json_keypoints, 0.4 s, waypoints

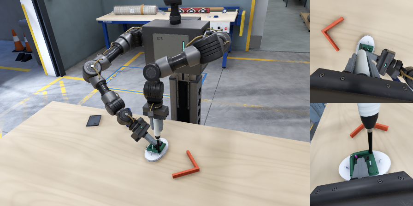R 508 47 49, 0 79 -61, 100 0 0, 0. L 542 88 186, 0 -1 -100, 0 -100 1, 31. Base. Camera 1323 507 865, -75 -40 -52, -43 90 -7
{"right": {"points": [508.2, -47.9, 122.3, 497.9, 47.0, 48.9, 517.9, 47.1, 48.9]}, "left": {"points": [542.5, 88.8, 306.0, 542.3, 62.3, 186.3, 542.2, 112.9, 185.8]}, "base": [0.0, 0.0, 0.000]}

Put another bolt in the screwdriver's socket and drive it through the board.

{"right": {"points": [508.7, -47.7, 119.9, 498.2, 46.7, 45.8, 518.2, 46.7, 45.8]}, "left": {"points": [542.4, 89.6, 300.1, 542.3, 69.7, 180.1, 542.4, 109.8, 180.2]}}
